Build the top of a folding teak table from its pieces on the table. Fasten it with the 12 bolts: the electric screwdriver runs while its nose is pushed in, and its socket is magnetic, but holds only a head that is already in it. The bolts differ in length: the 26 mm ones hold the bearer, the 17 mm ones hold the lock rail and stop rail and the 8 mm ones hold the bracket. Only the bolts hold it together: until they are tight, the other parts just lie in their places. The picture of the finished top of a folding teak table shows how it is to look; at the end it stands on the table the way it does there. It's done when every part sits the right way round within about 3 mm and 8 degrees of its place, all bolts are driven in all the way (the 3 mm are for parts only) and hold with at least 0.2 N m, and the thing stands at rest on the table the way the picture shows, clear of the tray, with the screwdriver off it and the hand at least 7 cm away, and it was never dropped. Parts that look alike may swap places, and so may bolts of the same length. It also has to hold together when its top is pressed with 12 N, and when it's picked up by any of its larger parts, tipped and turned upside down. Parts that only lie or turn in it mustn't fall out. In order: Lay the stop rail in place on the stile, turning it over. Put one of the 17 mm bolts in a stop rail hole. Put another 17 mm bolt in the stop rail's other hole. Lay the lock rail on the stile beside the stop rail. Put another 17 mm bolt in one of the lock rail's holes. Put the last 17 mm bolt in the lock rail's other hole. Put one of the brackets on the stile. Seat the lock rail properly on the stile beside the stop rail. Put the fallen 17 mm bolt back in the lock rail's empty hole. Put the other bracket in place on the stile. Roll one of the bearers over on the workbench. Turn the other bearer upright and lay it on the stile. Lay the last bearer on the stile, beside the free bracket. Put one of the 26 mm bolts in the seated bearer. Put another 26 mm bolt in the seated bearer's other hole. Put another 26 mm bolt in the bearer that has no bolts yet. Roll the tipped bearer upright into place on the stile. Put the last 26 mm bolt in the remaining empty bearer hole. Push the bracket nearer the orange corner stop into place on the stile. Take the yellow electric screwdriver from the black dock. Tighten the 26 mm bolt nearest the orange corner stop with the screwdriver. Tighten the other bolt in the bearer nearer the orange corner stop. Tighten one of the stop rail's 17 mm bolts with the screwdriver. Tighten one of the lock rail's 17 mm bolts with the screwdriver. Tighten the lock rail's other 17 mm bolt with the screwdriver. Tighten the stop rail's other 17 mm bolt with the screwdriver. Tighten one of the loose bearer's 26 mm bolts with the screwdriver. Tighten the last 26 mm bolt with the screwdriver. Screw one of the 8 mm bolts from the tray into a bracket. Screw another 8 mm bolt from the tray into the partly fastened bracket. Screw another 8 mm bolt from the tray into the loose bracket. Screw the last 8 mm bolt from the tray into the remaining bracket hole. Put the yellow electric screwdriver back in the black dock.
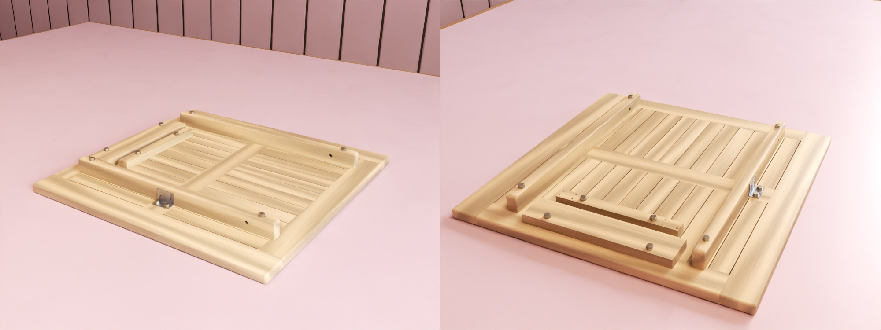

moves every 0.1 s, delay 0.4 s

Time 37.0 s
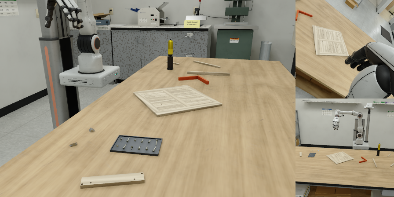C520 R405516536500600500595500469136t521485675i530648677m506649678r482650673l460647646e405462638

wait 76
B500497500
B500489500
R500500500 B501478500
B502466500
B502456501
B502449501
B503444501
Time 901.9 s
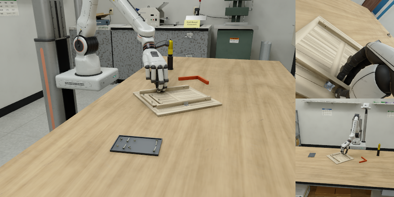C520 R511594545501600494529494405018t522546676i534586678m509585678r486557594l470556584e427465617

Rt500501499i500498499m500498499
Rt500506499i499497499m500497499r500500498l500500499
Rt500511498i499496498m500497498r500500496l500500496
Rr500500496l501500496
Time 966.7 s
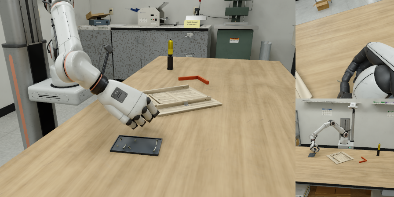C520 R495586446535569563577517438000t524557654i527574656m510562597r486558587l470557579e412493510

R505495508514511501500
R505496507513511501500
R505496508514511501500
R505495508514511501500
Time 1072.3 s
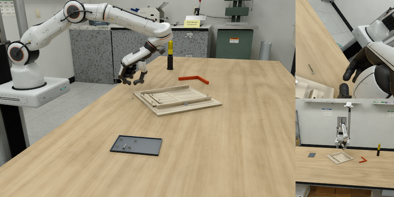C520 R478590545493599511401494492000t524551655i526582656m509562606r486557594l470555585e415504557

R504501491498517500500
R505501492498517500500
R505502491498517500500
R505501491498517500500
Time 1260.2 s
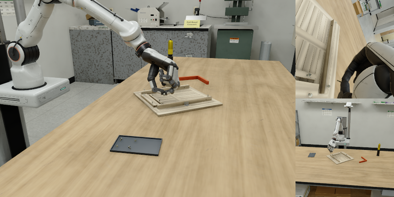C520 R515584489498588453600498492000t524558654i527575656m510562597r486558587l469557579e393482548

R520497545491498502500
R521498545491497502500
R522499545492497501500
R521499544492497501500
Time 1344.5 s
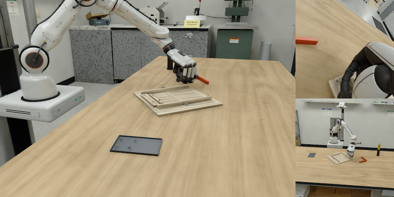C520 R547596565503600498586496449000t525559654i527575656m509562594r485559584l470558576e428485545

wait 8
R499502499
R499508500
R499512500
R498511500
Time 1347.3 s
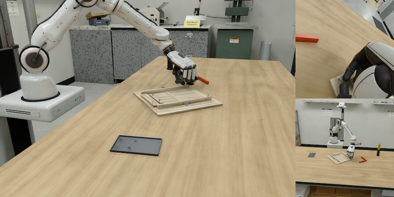C520 R547599565503600498586496449000t525553655i526581657m509562604r486555590l471554581e429486546

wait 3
R497496496
R494490491
R492485487
R491484486
R491485486
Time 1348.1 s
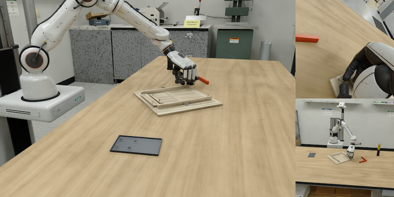C520 R547599565503600498586496449000t525552655i526582657m509562605r486557594l470555584e429486546

R491485485
R493488488
hold
hold
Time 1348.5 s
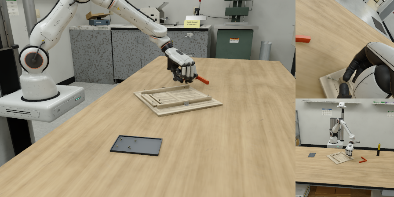C520 R544594560503600498586496449000t525552655i526582657m509562605r486557594l470555584e425482543

hold
hold
hold
hold
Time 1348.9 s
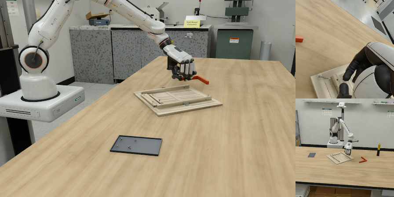C520 R542590556503600498586496449000t525552655i526582657m509562605r486557594l470555584e421479540

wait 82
Rt500501500i500499500
R501499499500496500500
R504499498500490500500
R507500497500486500500
R508500497501485499500
R508500498501486499500
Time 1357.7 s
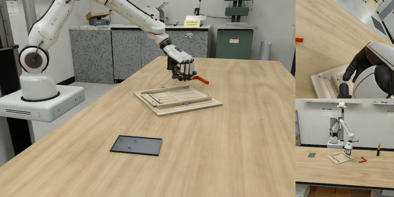C520 R542590556503600498586496449000t525552655i526581657m509562605r486557594l470555584e421479540

R507499498501486499500
R505499498501489499500
R502499498
R500499499500499500500
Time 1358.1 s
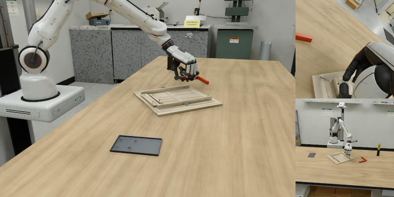C520 R545591555503600498595496468000t525553655i526581657m509562605r486557594l470555584e422479538

hold
hold
hold
hold
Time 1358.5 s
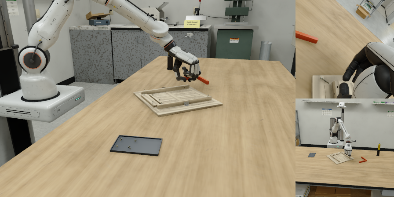C520 R547591555504600499598496480000t525553655i526581657m509562605r486557594l470555584e422479536

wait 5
R500502506
R502507515
R503510520
R503509519
R501509515501500499500
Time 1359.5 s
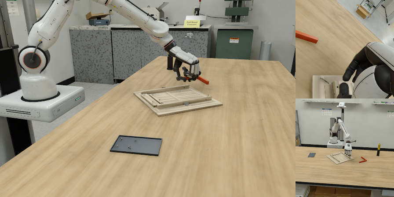C520 R547591555504600499598496480000t525553655i526581657m509562605r486557594l470555584e423479536

R501509509
R500508504
R499506501
R499503499
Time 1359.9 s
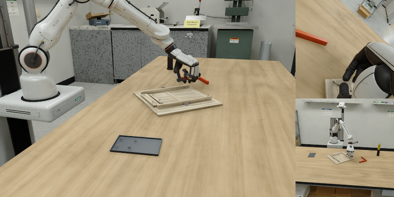C520 R549595563503600499598496480000t525553655i526581657m509562605r486557594l470555584e426482539

hold
hold
R499499500
hold
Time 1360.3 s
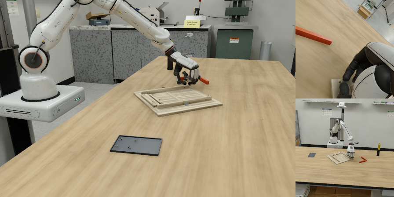C520 R549599565504600499598496480000t525553655i526581657m509562605r486557594l470555584e428484541

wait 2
R499501499
R499502499
R499502500
R499501500
hold
R498502499
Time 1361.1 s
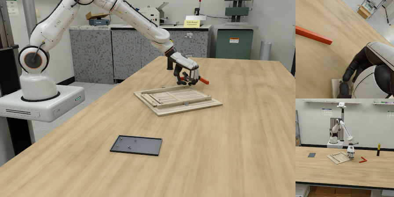C520 R550600565504600500598496480000t525553655i526581657m509562605r486557594l470555584e428484541

hold
Rt499504500i500496501
R499501500
Rt500504500i501496501
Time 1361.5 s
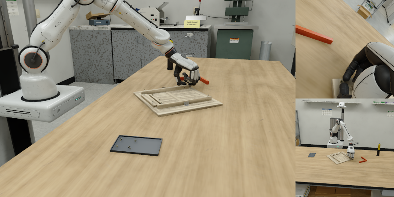C520 R550600565504600500598496480000t525553655i526580656m509562605r486557594l470555584e428484541

R498502499t501500500i500499500
Rt501502499i501498499m500500499r500501499l500500499
R498500500t500503498i500497498m500499495r500500496l501500496
Rt500503499r500500496
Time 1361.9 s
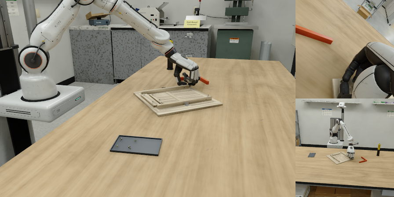C520 R550600565504600500598496480000t524556655i526577657m509562605r486557594l470555584e428484541

R499501499m500500495r500500496l501501496
R499501499m500500495r500500496l501501496
Rr500500496
Rm500500496r500501496l500500497
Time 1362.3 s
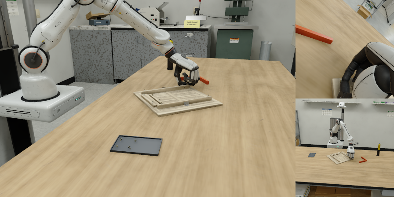C520 R550601565504600500598496480000t525558654i527575656m509562604r486557593l470555583e428484541

Rt500501500i500499500m500500496r500501496l500501497
R499499499m500501497r499501497l499501498
R498494499r499502498l500502499
R498491499l500501500
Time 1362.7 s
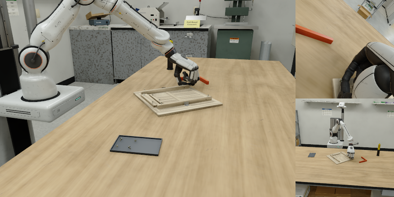C520 R550601565504600500598496480000t524559654i527575655m509562597r486557587l471556578e428485541

R499487500r500501500
R500485500i500499500
R500483500
R499489499m500500501
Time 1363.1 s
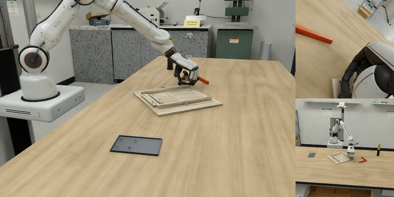C520 R549600565504600500598496480000t524558654i527575656m509563593r486558583l470557575e428484541

Rt500502499
Ri500499499
hold
hold
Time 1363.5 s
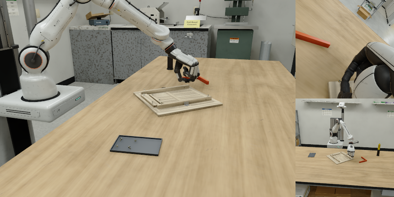C520 R550594565504600500598496480000t524559654i527574656m509563593r486559583l470558575e426482540

Ri500499500
hold
hold
hold
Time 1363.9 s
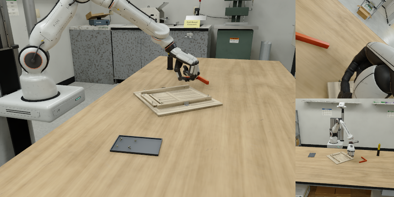C520 R549594565504600500598496480000t524559654i527574655m509563594r486559583l470558575e426482540

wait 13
R497496498
R495493495500499500500
R491487488500498500500
R487481482500498500500
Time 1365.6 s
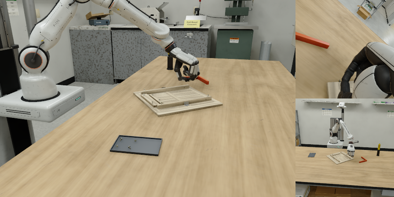C520 R549594565504600500598496480000t524559654i527574655m509563594r486559583l470558575e426482540

R482478476500497501500
R478476472500496501500
R476478468500496501500
R475480465500495501500
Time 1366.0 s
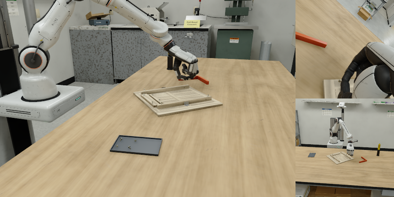C520 R547590562504600499598496482000t524559654i527574655m509563594r486559583l470558575e423480538

R474483464500495501500
R473486463500495501500
R472489462500495502500
R472491461500495502500
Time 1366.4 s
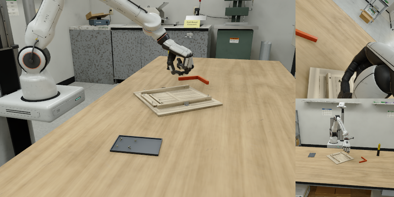C520 R537581549504600499599496488000t524559654i527574655m509563594r486559583l470558575e412472532

R472494462500495502500
R472496462500495501500
R472500461500495501500
R472504461500495502500
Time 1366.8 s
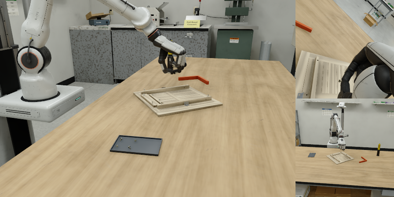C520 R526575533503600500600497496000t524559654i527574655m509563594r486559583l470558575e399466525

R473508462500495502500
R474510463500495501500
R475512464499495501500
R475515464499495502500
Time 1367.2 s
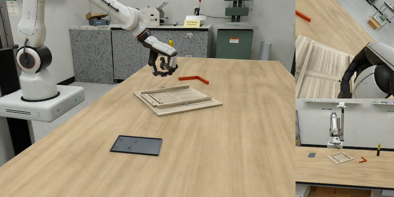C520 R513574517503600500600497504000t524559654i527574655m509563594r486559583l470558575e389464522

R475518464500495502500
R475520465500495501500
R475522466499495501500
R477524468499496501500
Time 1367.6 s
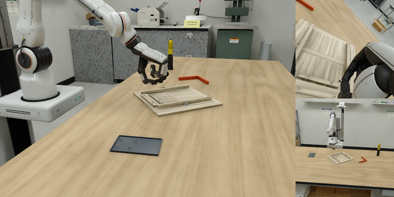C520 R502579501502600500599498511000t524559654i527574655m509563594r486559583l470558575e384463520

R480525472499496501500
R483524476499497501500
R487519483499498501500
R491513490
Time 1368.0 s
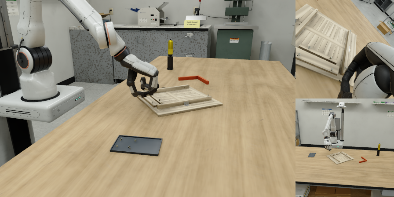C520 R491588486501600500598499519000t524559654i527574655m509563594r486559583l470558575e386463516

R495507494499499501500
hold
R499500500500500500500
hold
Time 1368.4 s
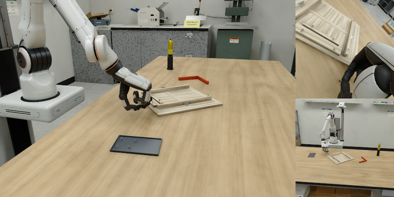C520 R485598477500600500597500523000t524559654i527574655m509563594r486559583l470558575e391465510

hold
R500499500
R500501500
R500505500
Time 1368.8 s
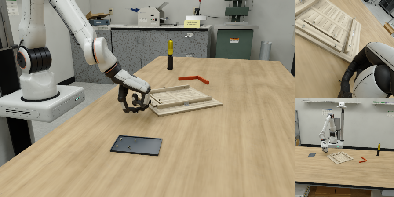C520 R484599476500600500597500523000t524559654i527574655m509563594r486559583l470558575e392466509

R500508501
R499507501
R499504500
R499502500
hold
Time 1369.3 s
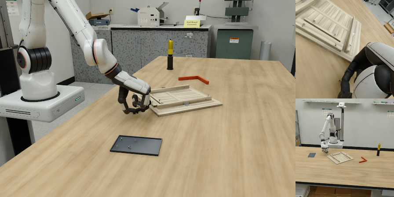C520 R484601476500600500597500523000t524559654i527574655m509563594r486559583l470558575e392466508

hold
hold
hold
Rt500501499m500500502r500499503l500499502
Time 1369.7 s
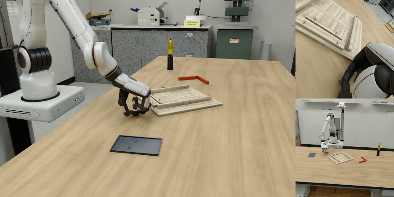C520 R484603476500600500597500523000t524559654i527574655m509563594r486559583l470558575e394466507

Rt500499500i500501501m500500503r500498506
Rt500497501i499504501m500500503r500499506l500499502
Rt500494501i499507501m500500503r500499506l500499502
Rm500500503r500500503l500499503
Rm500500503r500500503
Rm500500503r500500503l500499506
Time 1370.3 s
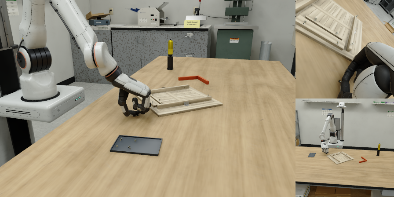C520 R484603476500600500597500523000t524559654i527574655m509562596r486558586l470557577e394466507

Rm500500503
Rm500500503
Rm500500503
hold
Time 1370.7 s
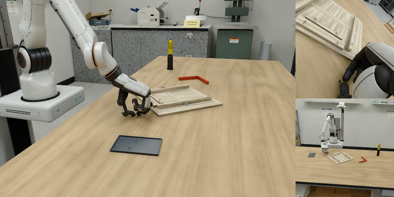C520 R484603476500600500597500523000t524553655i526581657m509562600r486557592l470556580e394466507

Rm500500502
hold
hold
hold
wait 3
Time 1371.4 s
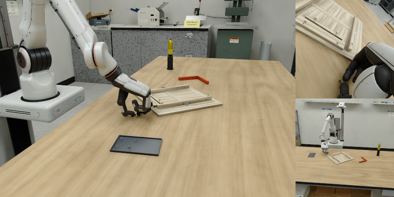C520 R484603476500600500597500523000t524553655i526581657m509562605r486557594l470555585e394466507

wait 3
R499498500
R499496500
R500493500502501501500
R500489500505502502500
R500487499507504503500
R500486499510506505500
R500488499512507508500
R501490499513508509500
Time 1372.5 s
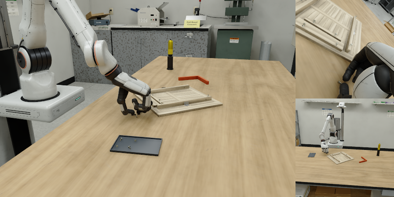C520 R484601476499600502598500522000t524553655i526581657m509562605r486557594l470555585e393466508

R501492499513509510500
R501493499512509510500
R501495500511509510500
R500495500511510511500
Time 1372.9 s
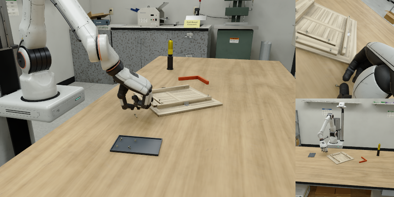C520 R484595477491598518599506513000t524553655i526581657m509562605r486557594l470555585e394466506

R500495500510510512500
R500495500509510512500
R501496500508509512500
R500497500507509513500
